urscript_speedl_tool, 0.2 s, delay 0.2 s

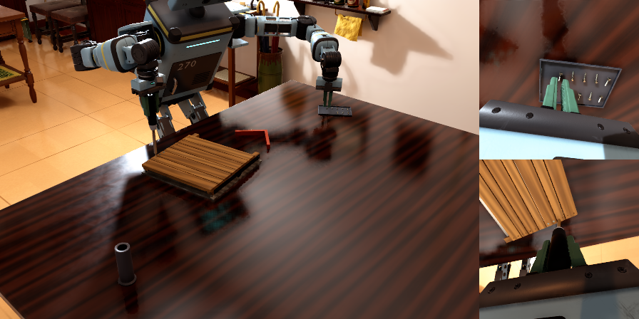R -306 694 1540, 0 100 -1, -68 -1 -74, 29. L 393 890 2042, 0 100 0, 97 0 -25, 9. Base. Camera 920, 0 50 87, 100 0 0

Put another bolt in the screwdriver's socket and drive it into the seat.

speedl(in_tool([0.001, 0.000, 0.004, 0.00, 0.00, 0.00]), a=5) # right
rq_move(255) # right
speedl(in_tool([0.000, 0.000, 0.000, 0.00, 0.00, 0.00]), a=5) # left
rq_move(233) # left
set_base([0.000, 0.000, 0.00])
